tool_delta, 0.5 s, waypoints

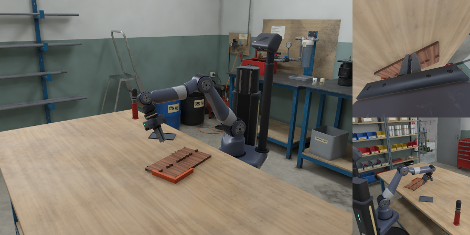R -70 587 1500, 40 89 -21, 70 -15 70, 6. Base. Camera 660, 0 30 95, 100 0 0

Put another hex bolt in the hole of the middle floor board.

R472467548506469479498 B500500500
